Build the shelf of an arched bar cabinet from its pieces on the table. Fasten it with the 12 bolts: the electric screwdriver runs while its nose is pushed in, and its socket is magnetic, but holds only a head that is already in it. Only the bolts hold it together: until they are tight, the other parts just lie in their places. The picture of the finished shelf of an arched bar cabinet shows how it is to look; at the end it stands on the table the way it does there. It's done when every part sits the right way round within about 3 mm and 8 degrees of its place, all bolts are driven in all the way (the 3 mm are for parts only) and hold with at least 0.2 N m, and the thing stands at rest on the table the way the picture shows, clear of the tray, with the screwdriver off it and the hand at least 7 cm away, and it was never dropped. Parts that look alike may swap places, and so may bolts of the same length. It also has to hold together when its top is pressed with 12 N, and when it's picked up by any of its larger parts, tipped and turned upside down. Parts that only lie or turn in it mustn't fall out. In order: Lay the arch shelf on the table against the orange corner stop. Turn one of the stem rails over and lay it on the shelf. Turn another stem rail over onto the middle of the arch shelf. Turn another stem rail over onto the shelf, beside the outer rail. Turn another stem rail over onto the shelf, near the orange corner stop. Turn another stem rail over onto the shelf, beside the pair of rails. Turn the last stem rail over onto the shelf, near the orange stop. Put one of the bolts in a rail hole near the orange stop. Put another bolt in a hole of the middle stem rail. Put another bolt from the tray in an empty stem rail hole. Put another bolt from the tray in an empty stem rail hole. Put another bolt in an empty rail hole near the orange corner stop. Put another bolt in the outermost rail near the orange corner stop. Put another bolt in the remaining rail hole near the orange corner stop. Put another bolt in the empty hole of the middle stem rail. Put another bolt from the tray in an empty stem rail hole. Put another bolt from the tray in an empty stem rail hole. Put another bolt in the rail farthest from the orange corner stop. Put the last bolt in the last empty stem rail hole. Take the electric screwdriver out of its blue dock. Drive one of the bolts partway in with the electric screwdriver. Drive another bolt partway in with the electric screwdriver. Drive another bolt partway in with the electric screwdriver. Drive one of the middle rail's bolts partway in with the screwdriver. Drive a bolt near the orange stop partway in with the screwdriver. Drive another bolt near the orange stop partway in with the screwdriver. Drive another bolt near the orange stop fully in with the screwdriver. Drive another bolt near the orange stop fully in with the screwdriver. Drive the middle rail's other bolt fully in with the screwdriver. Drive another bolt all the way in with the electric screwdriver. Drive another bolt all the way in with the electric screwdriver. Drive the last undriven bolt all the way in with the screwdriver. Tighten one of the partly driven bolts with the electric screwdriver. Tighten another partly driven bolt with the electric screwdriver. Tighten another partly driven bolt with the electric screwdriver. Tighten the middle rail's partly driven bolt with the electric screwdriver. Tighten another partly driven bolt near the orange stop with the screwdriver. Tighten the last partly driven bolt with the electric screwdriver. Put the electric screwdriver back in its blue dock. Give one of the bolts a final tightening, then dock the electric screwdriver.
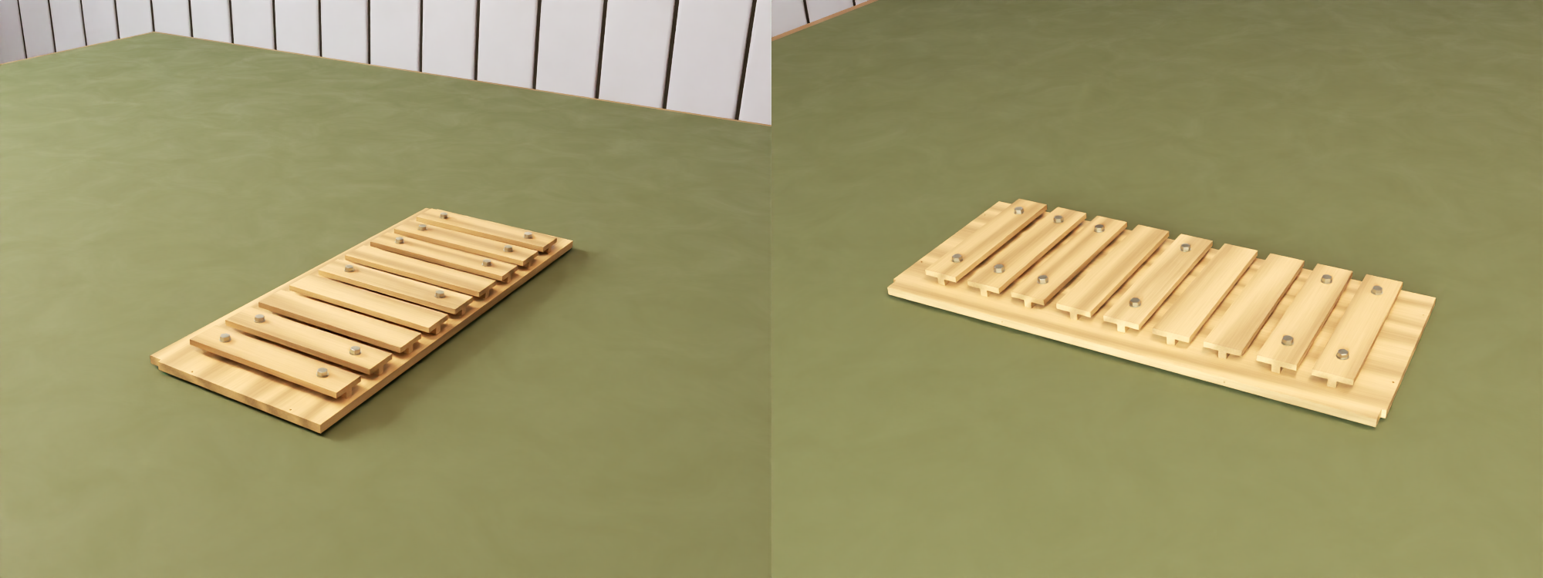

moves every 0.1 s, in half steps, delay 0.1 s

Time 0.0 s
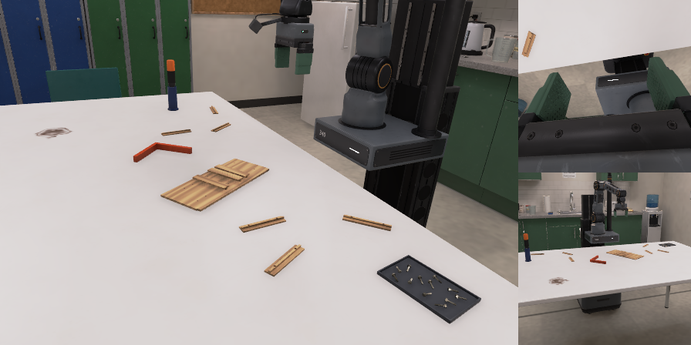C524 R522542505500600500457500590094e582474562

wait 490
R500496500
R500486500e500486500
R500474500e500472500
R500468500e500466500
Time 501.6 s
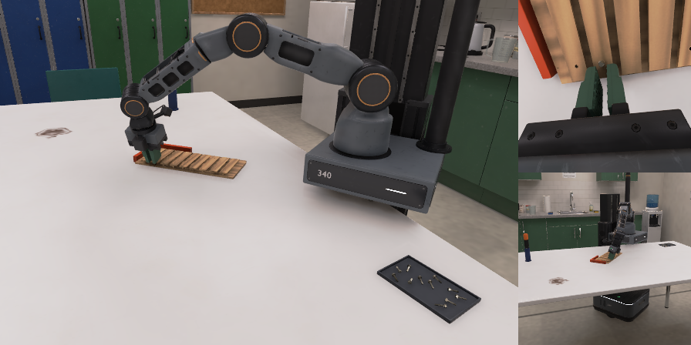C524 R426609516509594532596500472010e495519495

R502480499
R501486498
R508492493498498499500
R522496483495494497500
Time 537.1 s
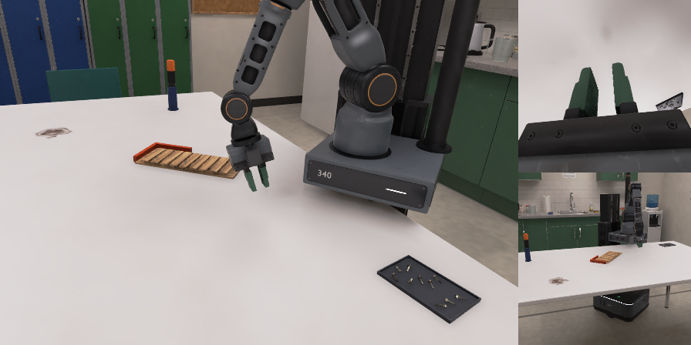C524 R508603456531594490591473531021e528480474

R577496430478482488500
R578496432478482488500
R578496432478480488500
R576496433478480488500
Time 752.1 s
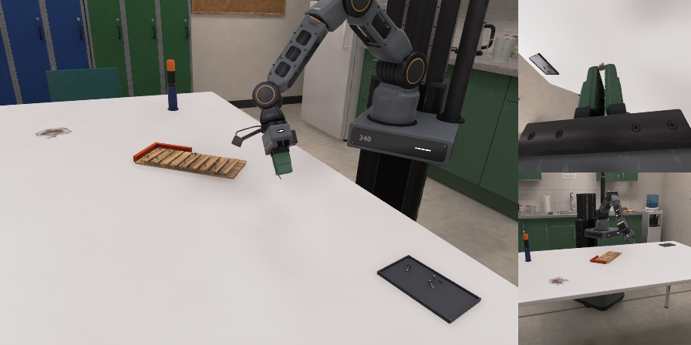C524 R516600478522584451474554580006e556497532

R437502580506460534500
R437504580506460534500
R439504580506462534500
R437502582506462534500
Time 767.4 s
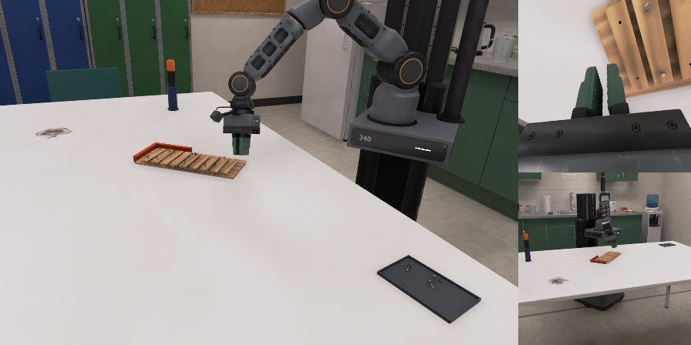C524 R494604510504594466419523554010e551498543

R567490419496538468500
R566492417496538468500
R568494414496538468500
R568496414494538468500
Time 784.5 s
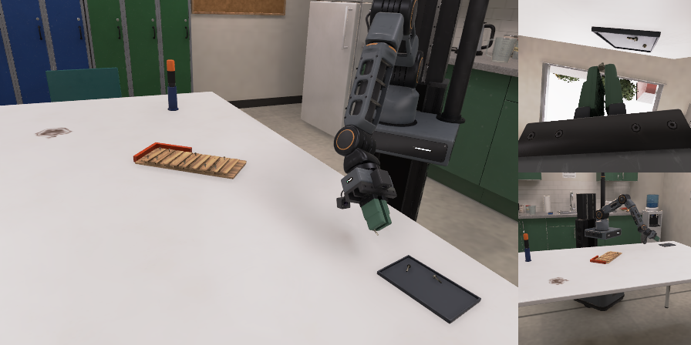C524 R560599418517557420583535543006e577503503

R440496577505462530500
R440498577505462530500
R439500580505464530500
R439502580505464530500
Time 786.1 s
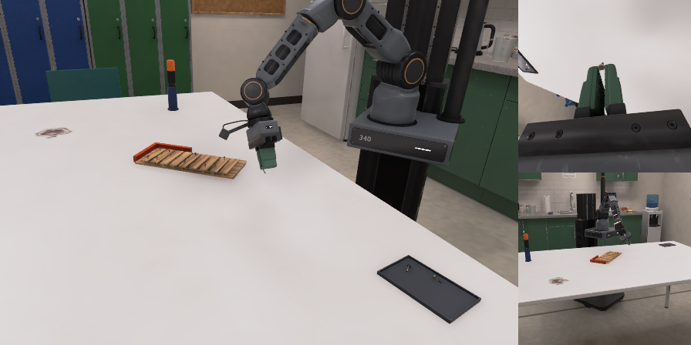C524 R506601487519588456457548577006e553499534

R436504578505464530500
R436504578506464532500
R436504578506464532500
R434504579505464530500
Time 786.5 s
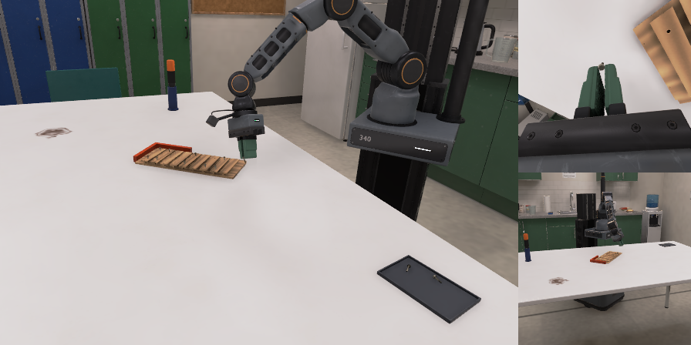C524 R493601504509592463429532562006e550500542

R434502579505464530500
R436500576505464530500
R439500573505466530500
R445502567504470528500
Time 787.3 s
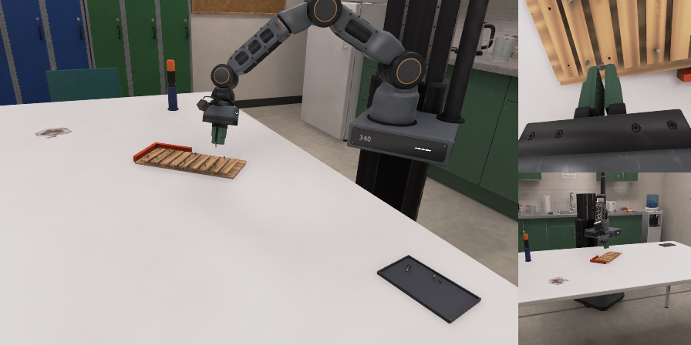C524 R471603530491594468404501528006e544506553

R499508502501500502500
hold
hold
hold
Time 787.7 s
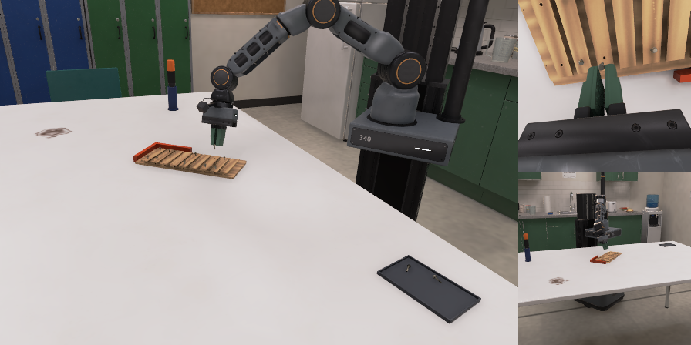C524 R471604530491594468404500528006e543506553

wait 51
R500502500
R500506500
R500508500
R499508498
R499508498
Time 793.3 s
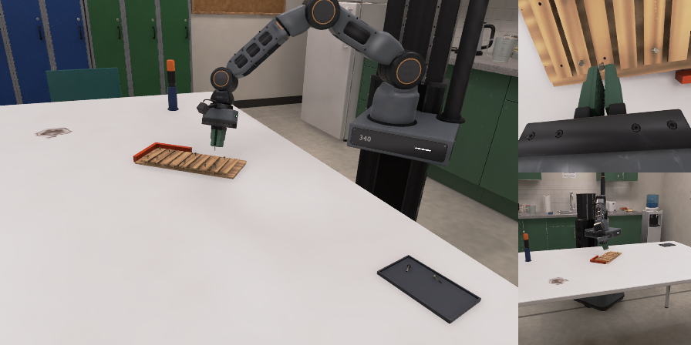C524 R471605530491594468404500528006e543507553

R500510500
R498510501
R498508501
R498508501
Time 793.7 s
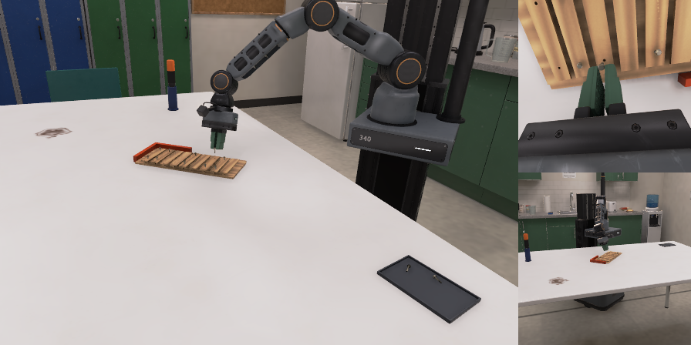C524 R471607530491594468404500528006e542508553

R500510500
R500510500
R500508500
R500508500
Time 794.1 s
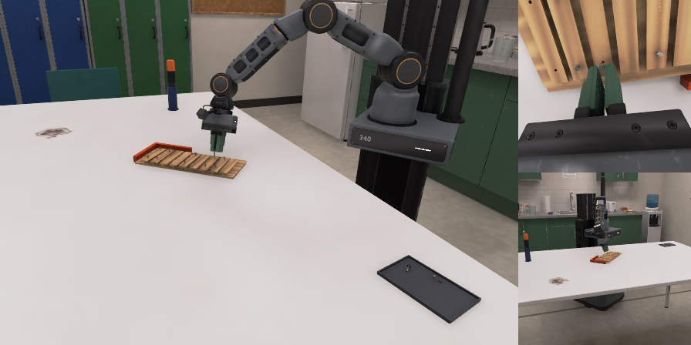C524 R471609530491594468404500528006e542510553

R500506500
R500506500
hold
R500504500
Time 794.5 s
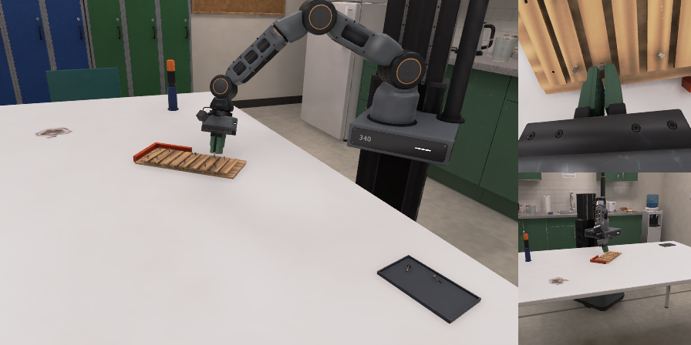C524 R471611530491594468404500528006e541510553

R502504499
R502504499
R500504500
R500506500
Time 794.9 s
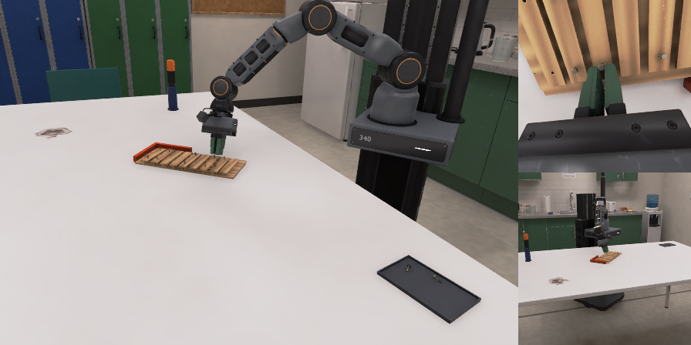C524 R471611530490594468404500528006e541511553

R500500500
hold
hold
hold
hold
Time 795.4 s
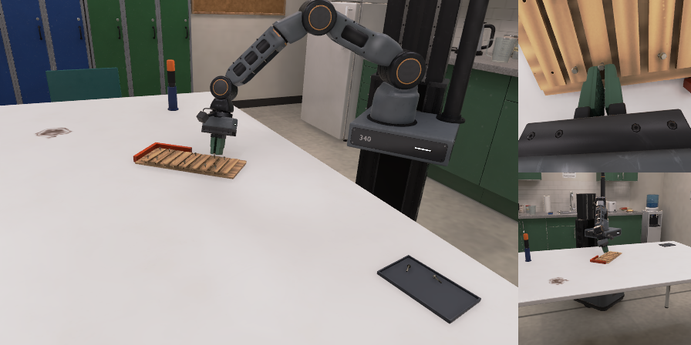C524 R471611530490594468404500528006e541511553

hold
hold
hold
hold
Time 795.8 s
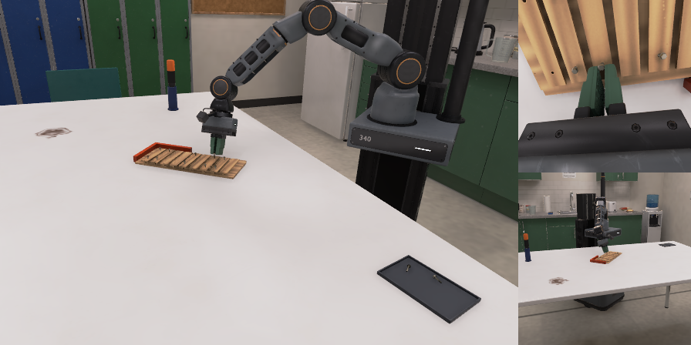C524 R471611530491594468404500528006e541511553

hold
R500502500
R502502499
R502502501
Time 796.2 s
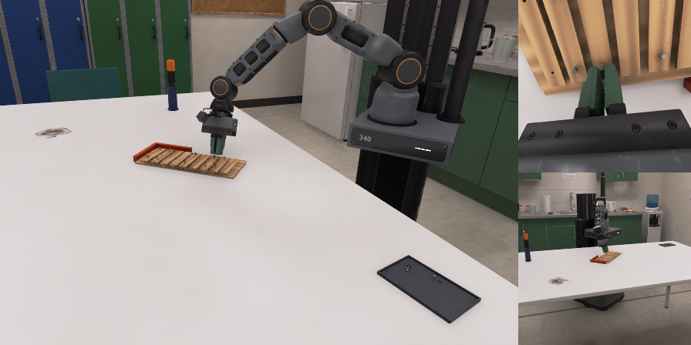C524 R471611530490594468404500528006e541510553

R501502502
R499502502
R496502501
R498500499
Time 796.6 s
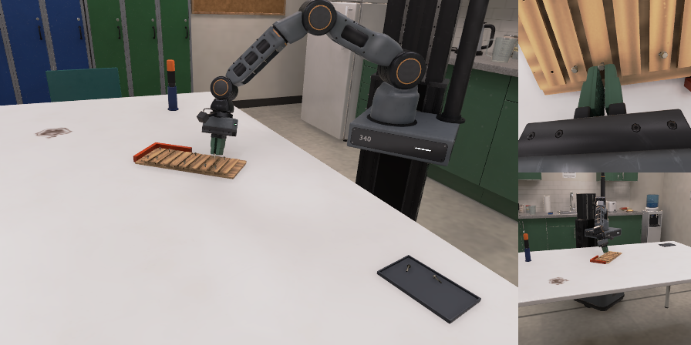C524 R471611531491594468404500528006e541511553

R499500496
hold
R501500498
hold
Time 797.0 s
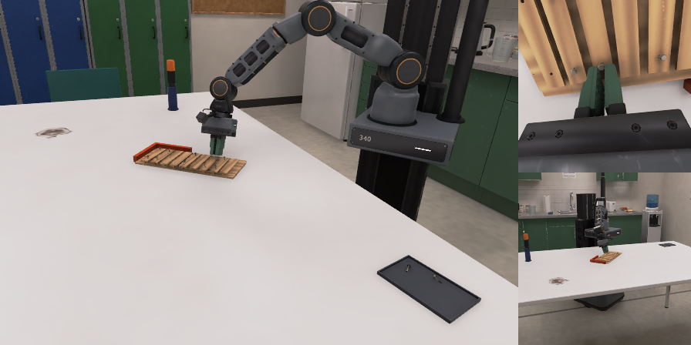C524 R470611530491594468404500528006e541511553

R504498499
R502498501
R501500504
hold
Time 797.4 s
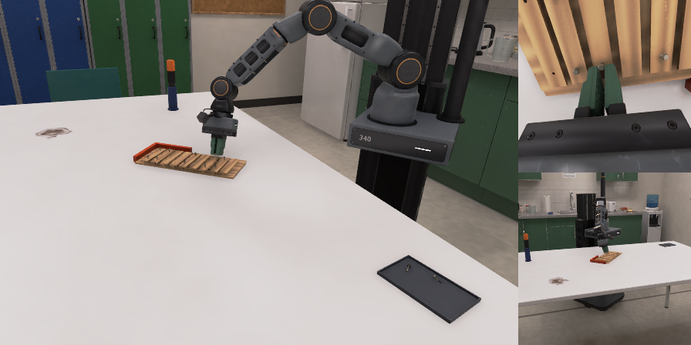C524 R471611530490594468404500528006e541511553

hold
R498502501
R498502499
R499504498
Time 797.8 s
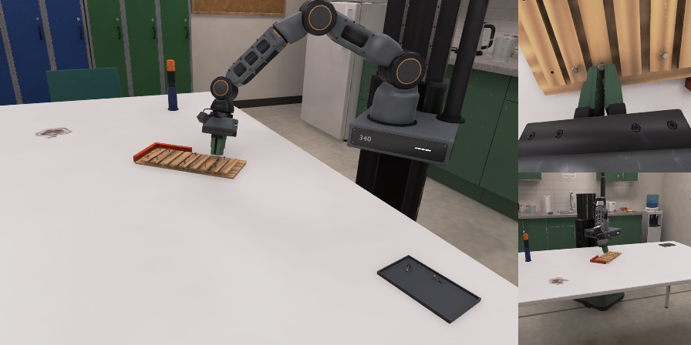C524 R471612530491594468404500528006e541511553

hold
R502502499
hold
hold
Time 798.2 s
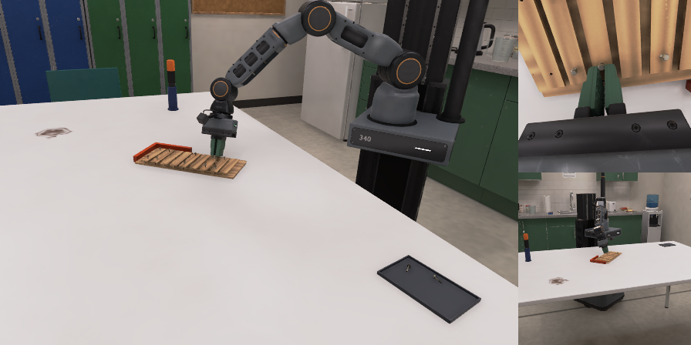C524 R471612530491594468404500528006e541511553

hold
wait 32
R500500500500500500514
R500500500500500500504
hold
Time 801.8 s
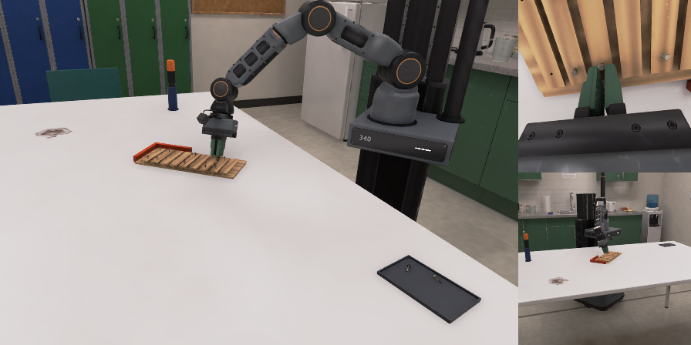C524 R471612530491594468404500528006e541511553

hold
hold
hold
hold
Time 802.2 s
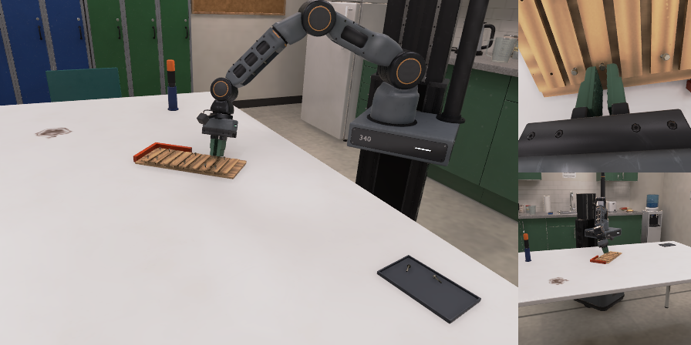C524 R471612530491594468404500528010e541511553

hold
hold
hold
hold
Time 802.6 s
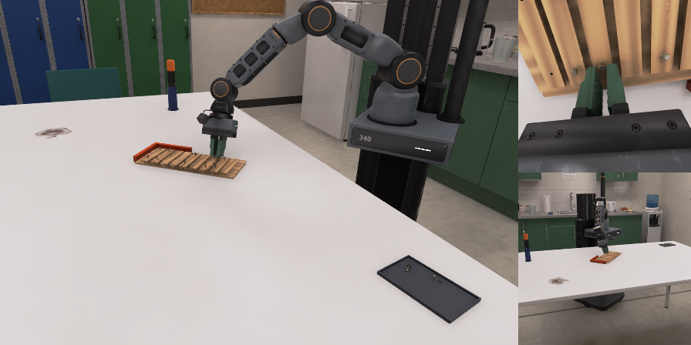C524 R471612530491594468404500528010e541511553

R500494500
R500486500
R500478500
R500476500
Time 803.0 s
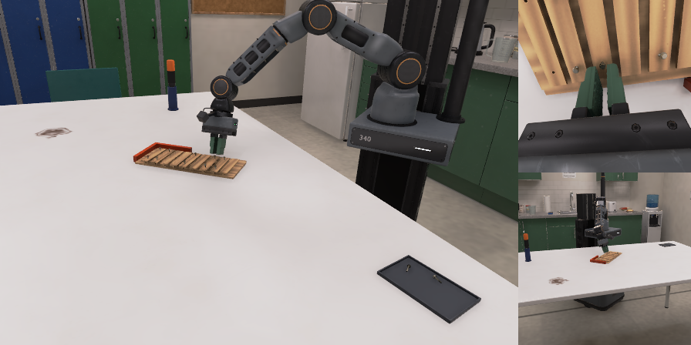C524 R471609530490594468404500528010e542509553

R500480500
R503486497
R510494491502504499500
R519498480506510498500
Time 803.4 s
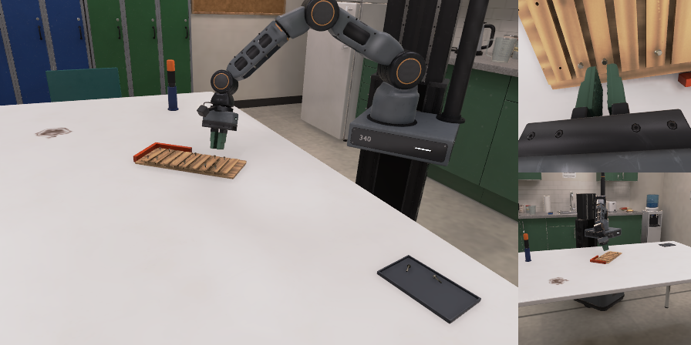C524 R472606529490594469404500529010e543507552

R534498462511518495500
R549498447515526493511
R562498435517532493500
R568498429520534490500
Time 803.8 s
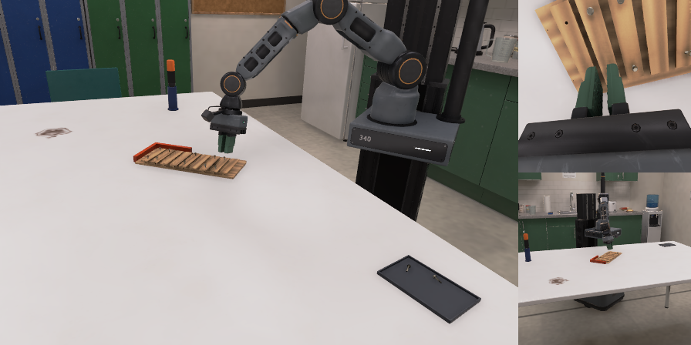C524 R482606519490597480411500546010e548501544

R569496424519536488500
R568496423519536486500
R570496422516536485500
R568496423516538485500
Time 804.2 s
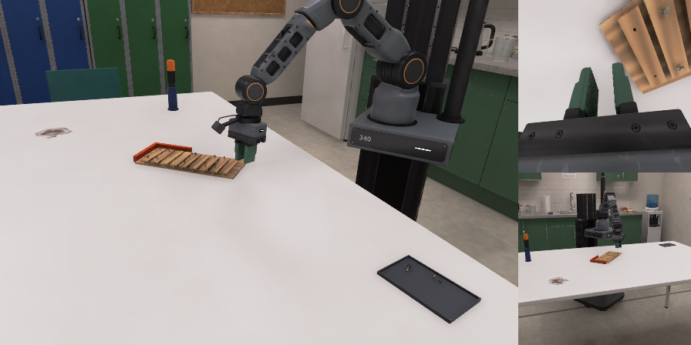C524 R497605502497600496426500568021e555498532

R569496424516538483500
R569498424513536481500
R568500423513536481500
R568500421511538480500
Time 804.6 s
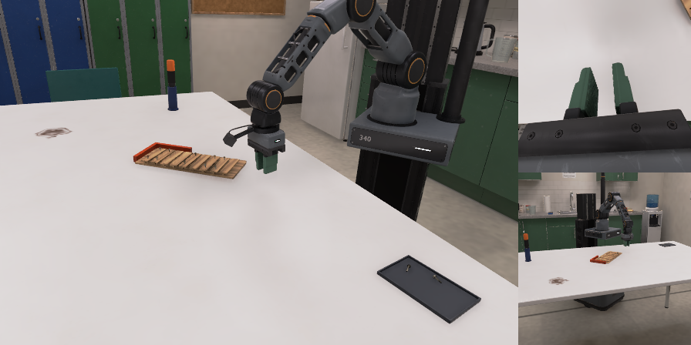C524 R512605485510599506448500585021e559501521

R567498419508538479500
R568496421508536479500
R566496421506536477500
R566498421504536478500
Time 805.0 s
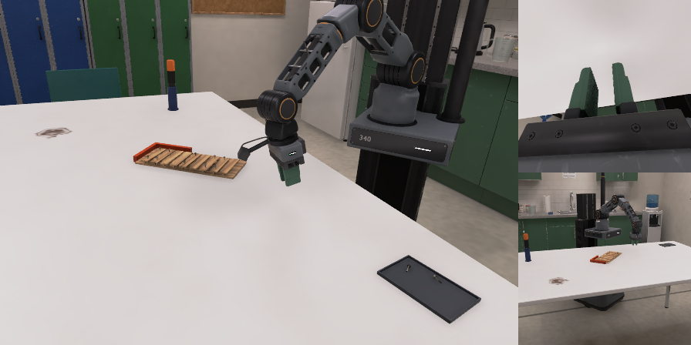C524 R527604468527596508473500596021e562507512

R564498422503536476500
R563496420501538477500
R563496420499538477500
R564496422499536475500
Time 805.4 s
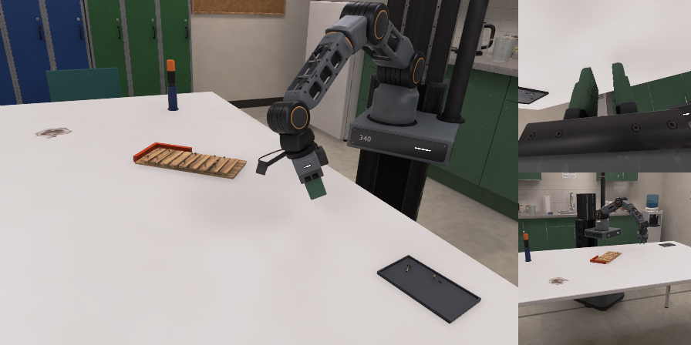C524 R541603450544590500501500600021e565513505

R562496422497536476500
R559496421495538476500
R559498421493538477500
R558500422491538478500
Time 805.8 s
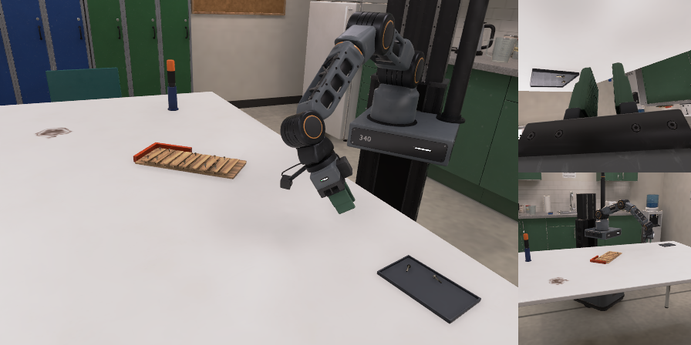C524 R555602433557580484527499596021e568518500

R558500424490538480500
R558500424488538481500
R556502424488538481500
R556504424486538481500
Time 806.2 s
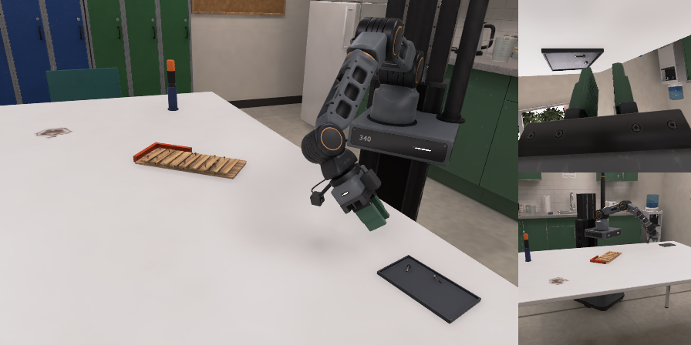C524 R568602417561569463552500585021e573520496

R557504426484538482500
R555506429484536482500
R550506432485536486500
R544508438486532488500
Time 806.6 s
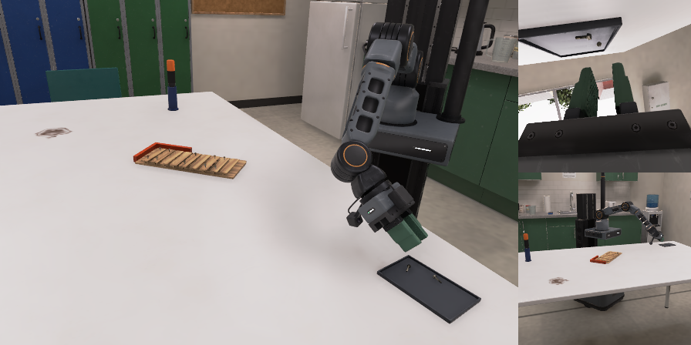C524 R581604401557556440573499568021e580523492

R534510454487524491500
R520514471491516497500
R509516487496510499500
R501516496
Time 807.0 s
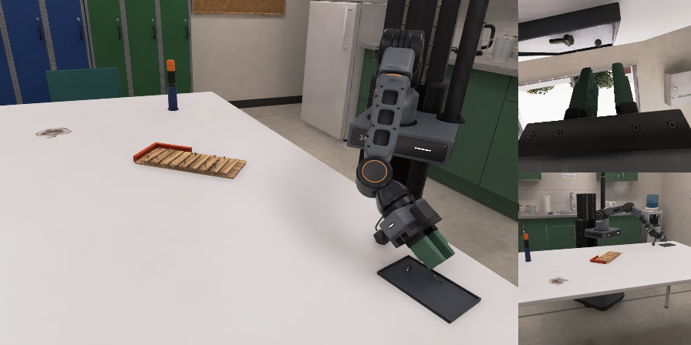C524 R587606394551550430581500559021e584526489

hold
hold
R498500501
hold
hold
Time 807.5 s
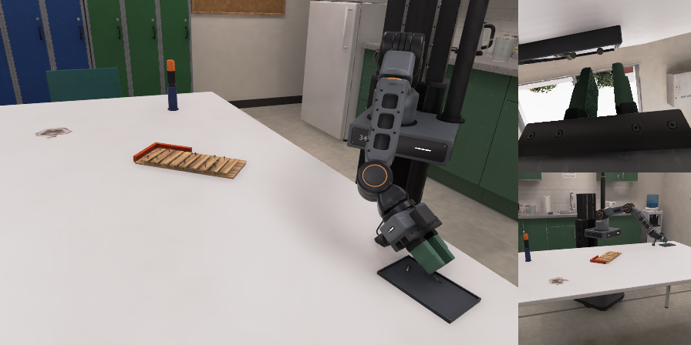C524 R586608394551550430581500558021e584527489

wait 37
R500500500500500500492
R500504500
R500506500500502500500
R500510500498504501500
R500512500498504501500
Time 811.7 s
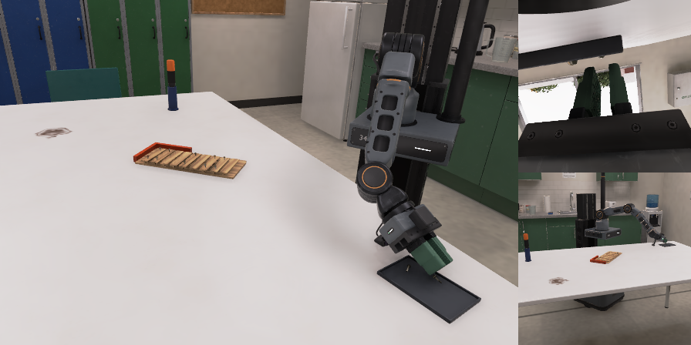C524 R586609394549550429582500557013e584527489

R500510500
R498506499
R498504499
R498502499
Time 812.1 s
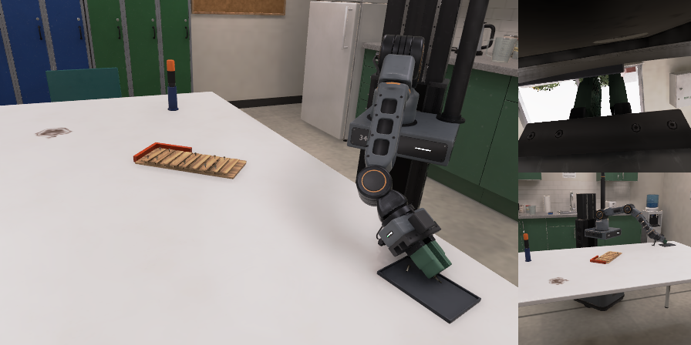C524 R586611394549549428583500556013e584529488

R498500499
R495500497
hold
hold
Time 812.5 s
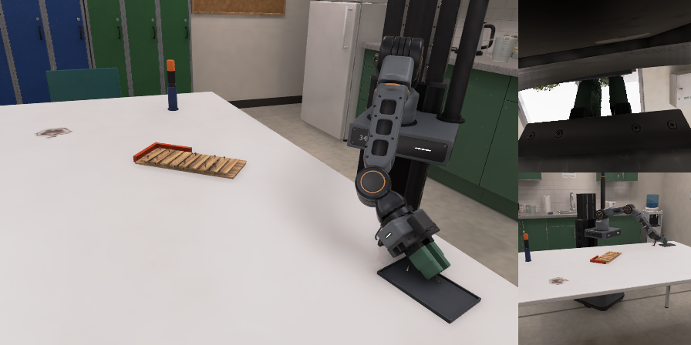C524 R585611393549549428583500556013e584529488

R500500500
R502500499
R504502499
R504502499
R502504499
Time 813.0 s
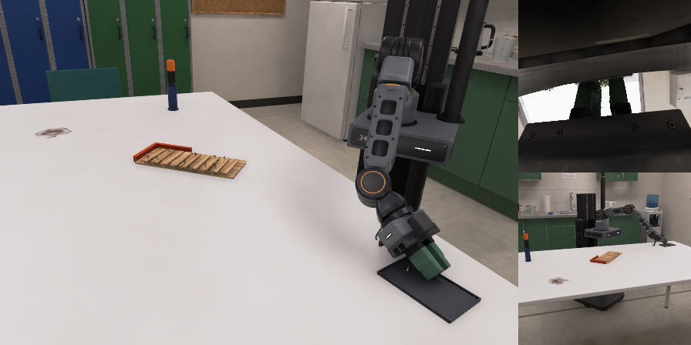C524 R586611393549549428583500556013e584530488

hold
hold
hold
R500500500
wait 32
R500500500500502500487
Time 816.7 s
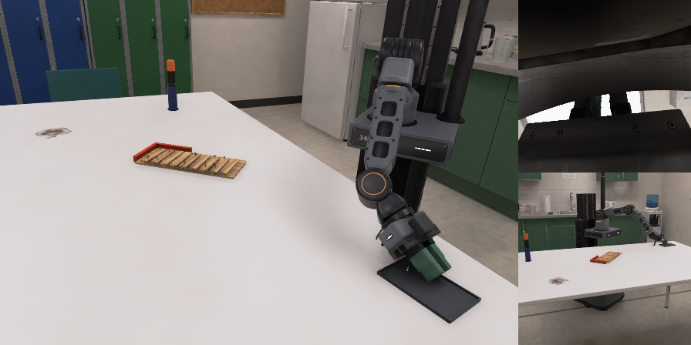C524 R586611393549549428583500556013e584530488

hold
hold
hold
hold
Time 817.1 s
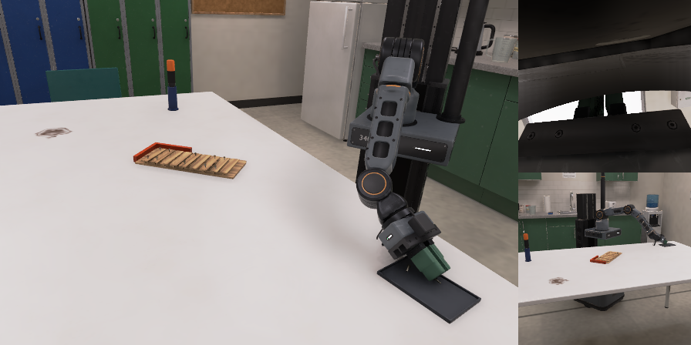C524 R586611393548549428583500556006e584530488

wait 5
R500496500
R500488500
R500480500
R500478500
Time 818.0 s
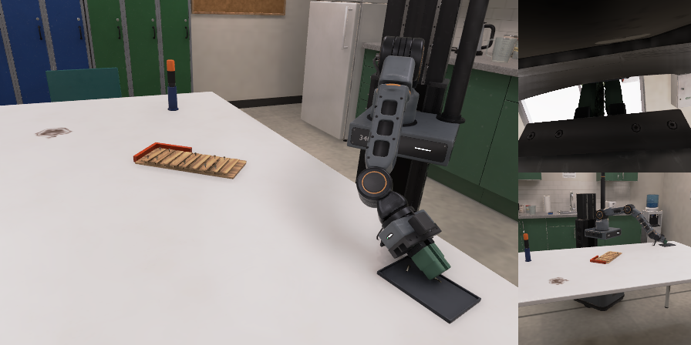C524 R586610393548549428583501556006e584528488

R499480502502498499500
R492486509502498501500
R482492518505498503500
R468490533510496505500
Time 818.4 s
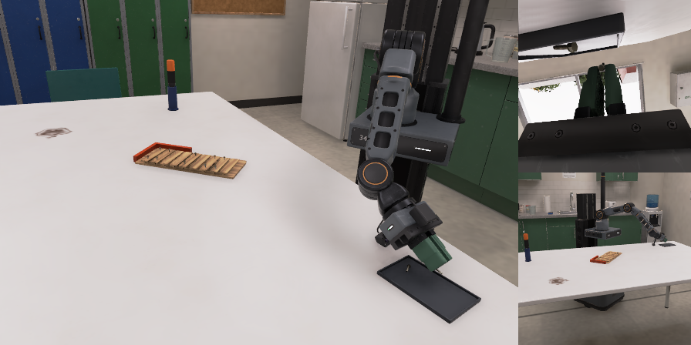C524 R585606394548551429583500556006e583524490

R454486548514494510500
R443484559519494513500
R434484564521492514500
R433486567521492514500
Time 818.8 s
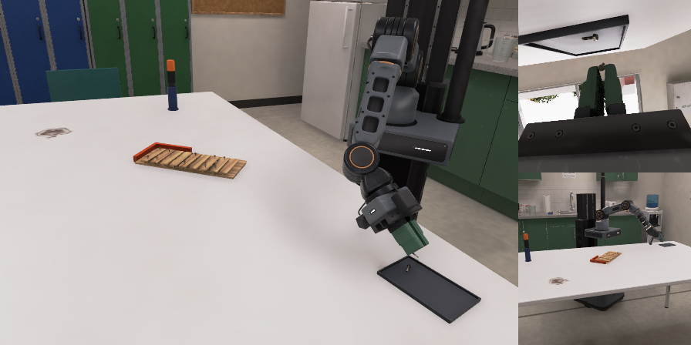C524 R574603405547562437580500560006e578516495

R433488569520492517500
R435492568520492517500
R435496568522492516500
R435498568522492516500
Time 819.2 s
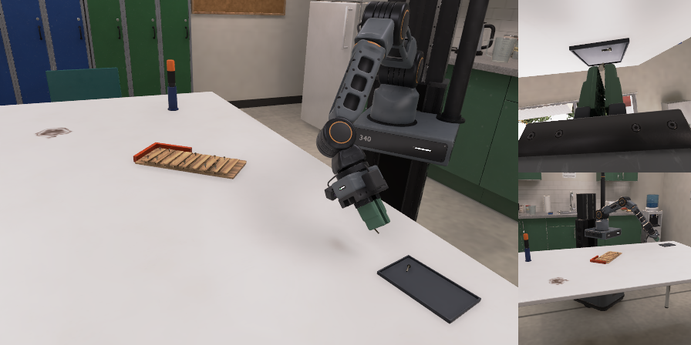C524 R560601420542576450577500564006e574509502

R436500570520492517500
R436500570520492517500
R433500569520490519500
R433500569519490519500
